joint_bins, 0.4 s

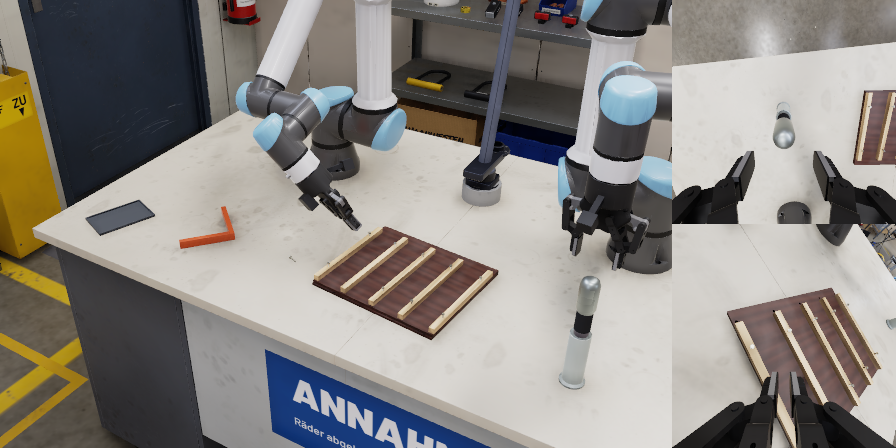R joints -3 2 134 119 53 20, 396 -156 92, -21 62 -76, 53 72 44, 12. L joints -16 -4 102 98 90 -22, 540 417 293, 0 -1 -100, -10 -99 1, 63. Camera 1658 630 1026, -71 -46 -54, -54 84 -2

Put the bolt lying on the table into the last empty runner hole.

131 131 116 122 147 77 37 128 128 128 128 128 128 187
